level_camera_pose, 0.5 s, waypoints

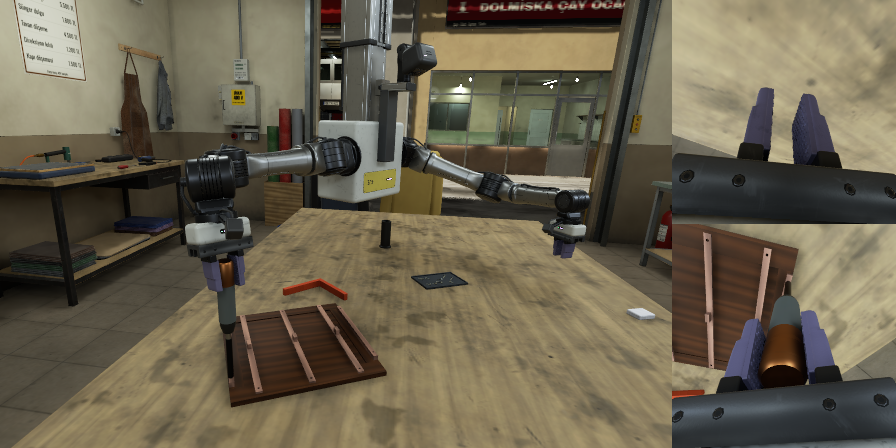R -183 262 615, 14 98 -15, -75 0 -66, 30. L 752 391 1200, 0 100 0, -29 0 96, 20. Base. Camera 1235, 1 25 97, 100 -2 0
R454566404514598485425500434030 L688598550500600500471500596020 B500500500

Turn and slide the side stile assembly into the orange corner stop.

R454566404518598491454500411000
